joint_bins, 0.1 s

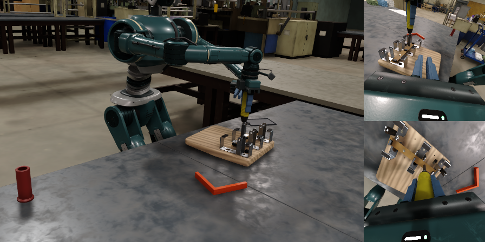R joints 89 18 -91 71 -90 90 8, 547 -84 962, 0 -1 -100, 71 -71 0, 33. L joints 36 65 -59 106 -30 41 -95, 419 140 943, 17 -96 -23, -99 -17 0, 10. Torso joints 404. Base. Camera 1007 -1362 1353, -48 81 -33, 85 52 5

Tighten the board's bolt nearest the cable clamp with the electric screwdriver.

128 128 128 128 128 128 128 0 128 128 128 128 128 128 128 23 128 128 128 128
